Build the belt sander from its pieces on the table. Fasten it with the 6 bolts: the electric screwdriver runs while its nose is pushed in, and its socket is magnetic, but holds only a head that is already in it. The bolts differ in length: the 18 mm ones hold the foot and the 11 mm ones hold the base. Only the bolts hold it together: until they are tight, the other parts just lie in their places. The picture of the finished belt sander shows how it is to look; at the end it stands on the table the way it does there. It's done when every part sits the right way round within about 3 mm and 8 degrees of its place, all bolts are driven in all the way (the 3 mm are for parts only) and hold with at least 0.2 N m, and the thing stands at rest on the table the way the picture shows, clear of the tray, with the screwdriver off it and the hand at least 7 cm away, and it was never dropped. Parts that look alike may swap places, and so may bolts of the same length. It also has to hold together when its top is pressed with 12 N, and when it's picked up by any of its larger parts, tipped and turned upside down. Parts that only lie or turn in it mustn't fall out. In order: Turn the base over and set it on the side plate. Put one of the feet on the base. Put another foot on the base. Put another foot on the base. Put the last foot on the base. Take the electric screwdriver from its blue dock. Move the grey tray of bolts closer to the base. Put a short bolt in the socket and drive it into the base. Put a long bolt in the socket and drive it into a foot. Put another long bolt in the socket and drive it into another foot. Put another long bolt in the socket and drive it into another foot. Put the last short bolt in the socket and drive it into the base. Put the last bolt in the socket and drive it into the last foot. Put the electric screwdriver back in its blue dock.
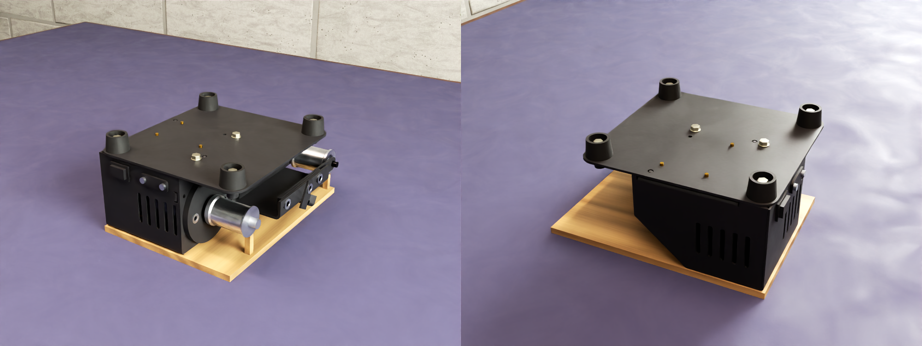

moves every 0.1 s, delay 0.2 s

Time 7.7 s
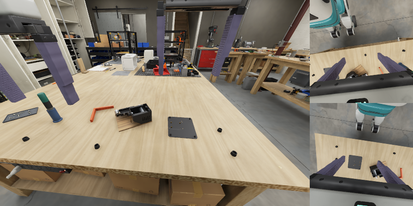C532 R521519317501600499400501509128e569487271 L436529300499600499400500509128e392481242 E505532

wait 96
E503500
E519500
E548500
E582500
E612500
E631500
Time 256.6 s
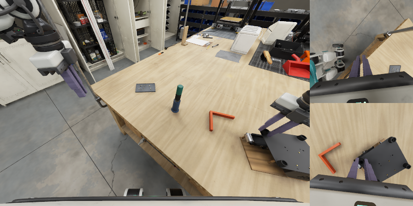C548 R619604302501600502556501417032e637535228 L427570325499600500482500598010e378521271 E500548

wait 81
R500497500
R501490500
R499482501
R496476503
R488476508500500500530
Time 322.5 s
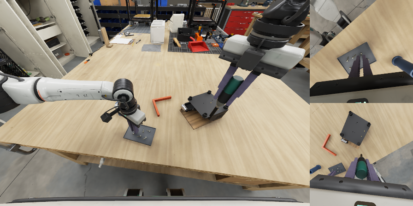C548 R555562310500600502567501425030e618512270 L474621311498600499420499560010e403540292 E500548

L500506501
L500506501
L500505500
L500505499
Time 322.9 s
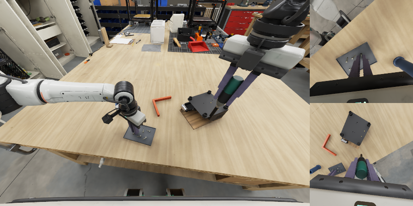C548 R555562310500600502567501425030e618512270 L474624312498600499420499560010e403541292 E500548

L500505499
L500505500
L500504501
L500500501
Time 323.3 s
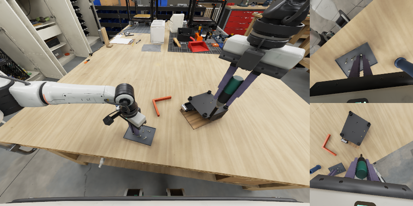C548 R555562310500600502567502425030e618512270 L474625312498600499420499560010e403542293 E500548

hold
L500500500
hold
hold
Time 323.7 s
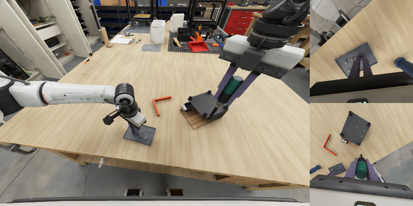C548 R555562310500600502567501425030e618512270 L474625312498600499420499560010e403542292 E500548

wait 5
L500500501500500500490
hold
hold
hold
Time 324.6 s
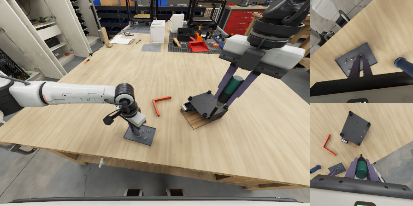C548 R555562310500600502567501425030e618512270 L474625312498600499420499560010e403542292 E500548

hold
hold
hold
hold
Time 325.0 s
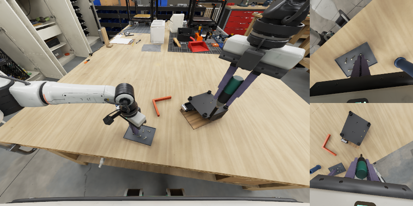C548 R555562310500600502567501425030e618512270 L474625312498600499420499560003e403542292 E500548

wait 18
L500497500
L500488500
L500480499
L501475499499499500500
L504474500497497499500
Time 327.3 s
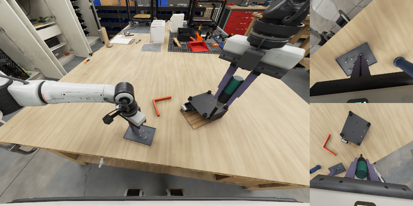C548 R555562310500600502567501425030e618512270 L474620311498600499420499560003e402540292 E500548

L511479499493493498500
L520483497488488496500
L528486495484483493500
L532488494481480492500
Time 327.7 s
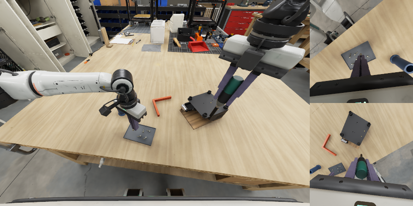C548 R555562310500600502567501425030e618512270 L477612311501600491415505553003e405537294 E500548

L534491494480479492500
L534493495480479492500
L535493496481479491500
L535493496481479491500
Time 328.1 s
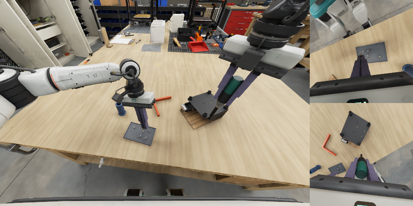C548 R555562310500600502567501425030e618512270 L491607309518592466406526521003e412543296 E500548

L534493497481479492500
L534493498481479492500
L534492499480479492500e504517498
L534491500480479492500
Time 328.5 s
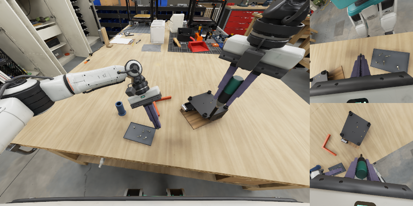C548 R555562310500600502567501426030e618512270 L506604308542576451410538481003e416551296 E500548

L535490500481479492500
L535490501481479491500
L534491501481479491500
L535491503479478491500
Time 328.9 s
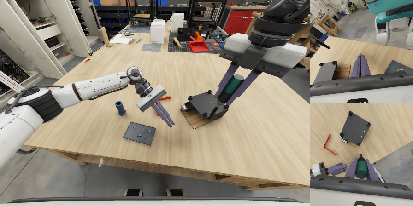C548 R555561310500600502567501425030e618512270 L521599308567554449426536443003e417559295 E500548

L539489505477475491500
L541490505477475490500
L538491505479477491500
L533493503483481493500
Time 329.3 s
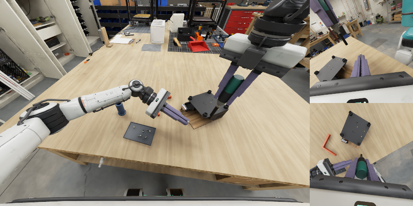C548 R555561310500600502567501425030e618512270 L538595309588529462456519412003e418570290 E500548

L526496501489487495500
L520499499494493497500
L516501498e510501500
L512501498500499500500
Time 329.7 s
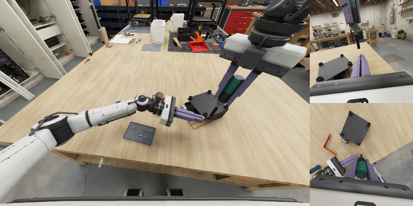C548 R555561310500600502567501425030e618512270 L551593310597513480480501402003e421577287 E500548

L506501499
hold
hold
hold
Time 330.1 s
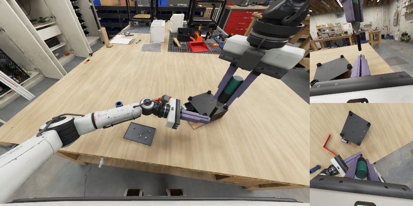C548 R555562310500600502567501425030e618512270 L555594309598513482482500402003e424577287 E500548

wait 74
R500500500
R500502499
R500504499
R500506500
R499507500
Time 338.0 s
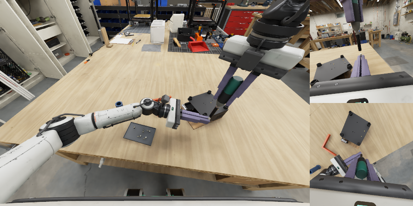C548 R555563310500600502567501425030e618512270 L555594309598513482482500402003e424577287 E500548

R499507499 L500499500
R499506499
R500506500
R500507500
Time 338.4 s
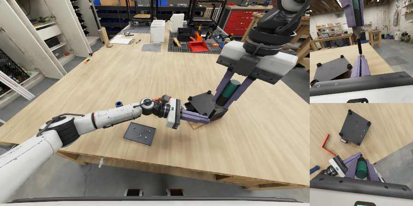C548 R555566309500600502567502425030e619514270 L555595309597513482482500402003e424577287 E500548

R500508500
R500509499
hold
hold
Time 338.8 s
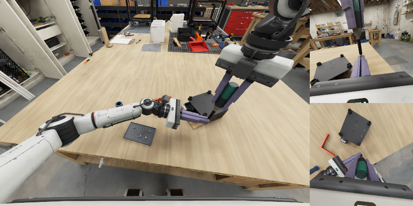C548 R555568310500600502567502425030e619514270 L555595310597514482482500402003e423577288 E500548

hold
hold
R499500500
R499498500
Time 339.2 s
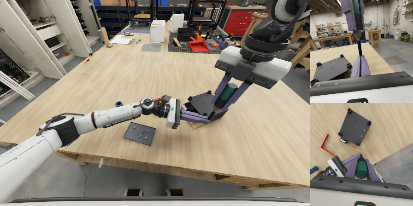C548 R555569310500600502567502426030e619515270 L555595309597514482482500402003e424577288 E500548

R499497500
R500498499
hold
hold
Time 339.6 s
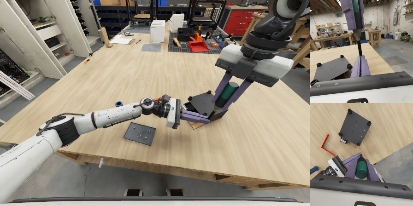C548 R555567310500600502567501425030e619514270 L555594309597513482482500402002e424577288 E500548

R499500500
hold
hold
hold
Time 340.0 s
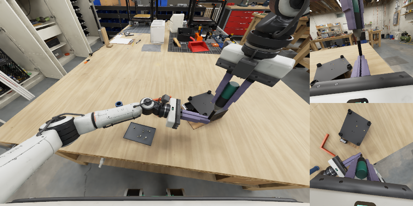C548 R555567310500600502567501426030e619514270 L555594309597513482482500402002e424577287 E500548

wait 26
L500500500500500500514
L500500500500500500512
hold
hold
hold
hold
hold
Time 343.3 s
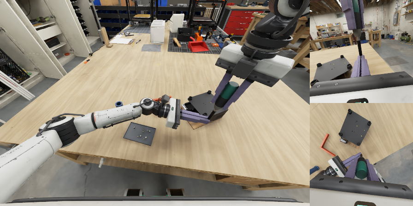C548 R555567309500600502567501426030e619514270 L555594309598513482482500402010e424577287 E500548

hold
hold
R502498500 L492500500
R504496500 L483500502
R505494501 L478500504
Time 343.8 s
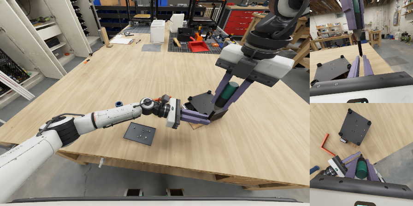C548 R555567309500600502567501425030e619514270 L554594309598513482482500402014e422577287 E500548

R507494505 L478500503
R509499519 L486500502
R509505535
R509509543
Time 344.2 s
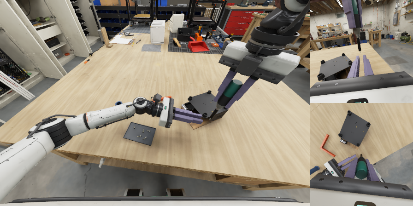C548 R558565312500600502567502426030e619514270 L546594311598513482482500402014e416577285 E500548

R509509545
R509509545e485500517
R509510545
R507512538
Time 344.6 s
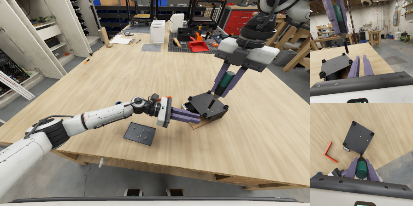C548 R562569330500600501567501425030e613516278 L546594311598513482482500402014e416577285 E500548

R505515527
R503514515
R501512505
R500507501
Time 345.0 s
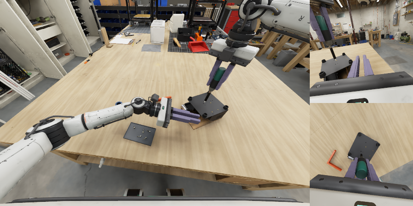C548 R565576345500600501567501425030e608518283 L546595311598513482482500402014e416577285 E500548

hold
hold
hold
hold
hold
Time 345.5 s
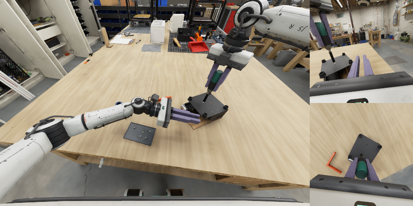C548 R565578345500600502567501425030e608519283 L546595311598513482482500402014e416577285 E500548

hold
hold
hold
hold
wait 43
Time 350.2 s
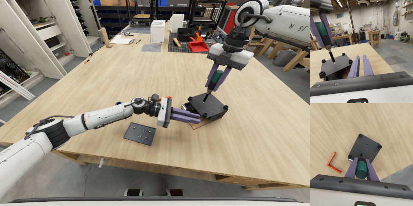C548 R565578345500600502567501426030e608519283 L546595311598513482482500402014e416577285 E500548

hold
hold
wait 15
R502499500
R504499500
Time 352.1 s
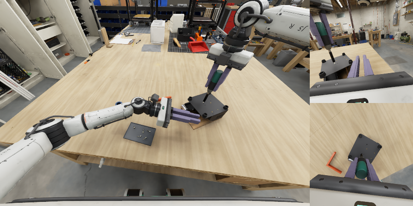C548 R565578345500600502567501426030e608519283 L546595311598513482482500402014e416577285 E500548

R504499500
hold
hold
hold
